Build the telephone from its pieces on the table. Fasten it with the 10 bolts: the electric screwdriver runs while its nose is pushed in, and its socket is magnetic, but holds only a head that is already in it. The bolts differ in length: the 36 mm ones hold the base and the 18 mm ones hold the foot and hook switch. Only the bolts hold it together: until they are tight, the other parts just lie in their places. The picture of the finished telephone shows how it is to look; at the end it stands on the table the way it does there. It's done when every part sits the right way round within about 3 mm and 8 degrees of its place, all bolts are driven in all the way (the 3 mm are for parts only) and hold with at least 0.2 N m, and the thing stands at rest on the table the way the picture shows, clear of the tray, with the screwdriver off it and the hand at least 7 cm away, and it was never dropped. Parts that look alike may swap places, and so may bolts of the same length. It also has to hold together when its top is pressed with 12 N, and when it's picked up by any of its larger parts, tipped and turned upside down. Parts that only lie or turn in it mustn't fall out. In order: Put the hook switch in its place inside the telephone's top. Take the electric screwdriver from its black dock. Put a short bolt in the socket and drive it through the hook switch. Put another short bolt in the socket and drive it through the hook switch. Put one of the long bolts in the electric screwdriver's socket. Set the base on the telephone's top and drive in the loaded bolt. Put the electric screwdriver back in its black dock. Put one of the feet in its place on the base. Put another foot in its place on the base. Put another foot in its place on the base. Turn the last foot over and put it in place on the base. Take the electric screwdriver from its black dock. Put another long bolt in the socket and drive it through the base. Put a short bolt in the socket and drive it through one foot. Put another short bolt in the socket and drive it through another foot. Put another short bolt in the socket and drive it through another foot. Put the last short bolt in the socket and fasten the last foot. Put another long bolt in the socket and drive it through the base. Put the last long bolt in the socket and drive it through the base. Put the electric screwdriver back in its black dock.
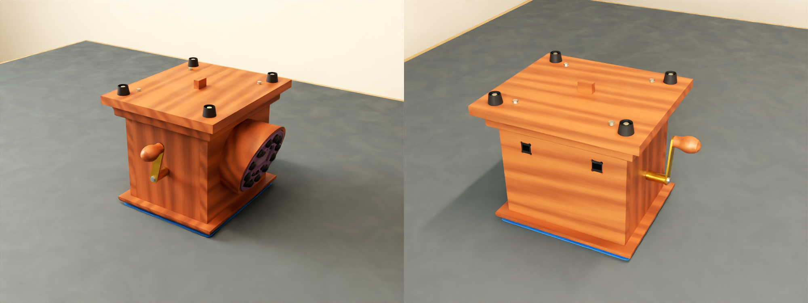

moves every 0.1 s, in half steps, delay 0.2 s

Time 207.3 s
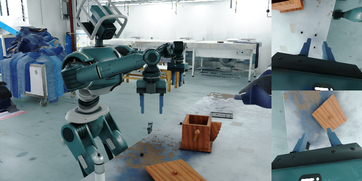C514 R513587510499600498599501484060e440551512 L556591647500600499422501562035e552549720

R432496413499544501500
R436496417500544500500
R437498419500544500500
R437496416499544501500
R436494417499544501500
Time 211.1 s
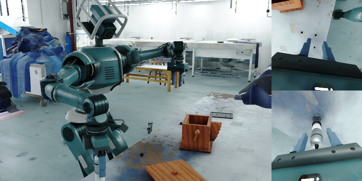C514 R469617454497600500537501407060e420561511 L556591647500600500422501562035e552549720

R500510500
R500504500
hold
hold
hold
R500502500500500500460
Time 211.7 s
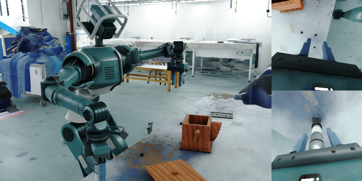C514 R469622454497600500537500407060e420562511 L556591647500600500422501562035e552549720

R500502500500500500460
R500502500500500500460
R500502500500500500460
R500502500500500500461
hold
hold
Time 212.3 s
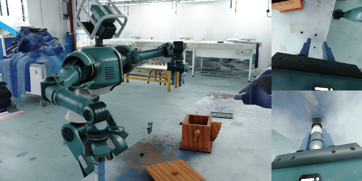C514 R469622454498600499537500407032e420562511 L556591647500600500422501562035e552549720

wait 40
R500500500
R499496501
R500486503
R500470503
R500456503
R500440500
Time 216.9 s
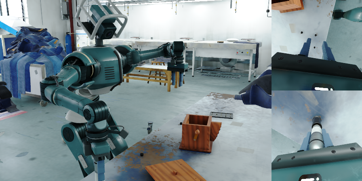C514 R469621454497600500537501407031e420562511 L556591647500600500422501562035e552549720

R500428500e501474499
R501416501
R506412503
R507412507
R508408514
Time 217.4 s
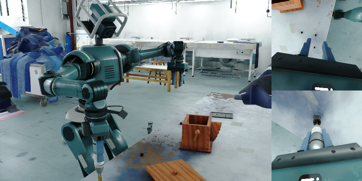C514 R469603454498600500537500407031e420557511 L556591647500600500422501562035e552548720

R508408523
R508414529
R510422534
R514428544
R518440560e493482504
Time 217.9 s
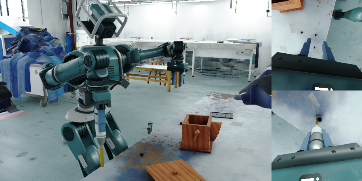C514 R471580459498600499537500407031e422551511 L556591647500600500422501562035e552548720

R522452573e484478507
R524468584e479482506 Le499498501
R528478591
R530488599e483490502
R530490599
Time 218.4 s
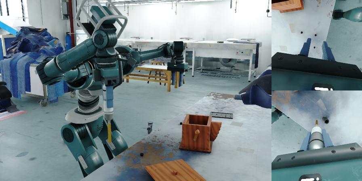C514 R476568477497600499537500407031e419546513 L556591647500600500422501562035e552549720

R530490598
R530492596
R530490596e513486502
R530490596
R526490586
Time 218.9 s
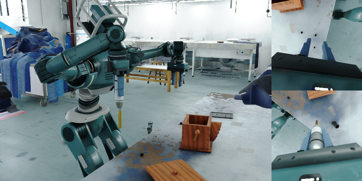C514 R484565503498600499537500407031e417544513 L556591647500600500422501562035e552548720

R522494570
R517496547501502501500
R512496530
R507496516
hold
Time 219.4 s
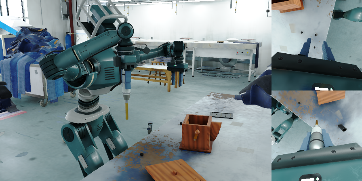C514 R489563520497600499537500407031e422541513 L556591647500600500422501562035e552548720

R501498501
hold
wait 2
B500502500
B500506499
B501511498
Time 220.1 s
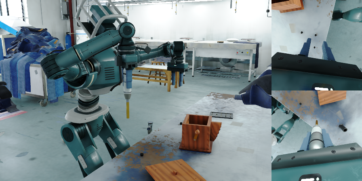C514 R490563522497600500537501407031e423540513 L556591647500600500422501562035e552548720

B502516498
B502520498
B502524497
B502528496
B503531495
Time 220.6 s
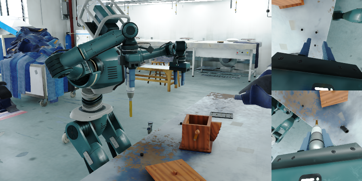C514 R494563528497600500536501407031e426540519 L561591653500600500422501563035e556548725

B503534495
B503535495
B503537495
B503538495
B503539495
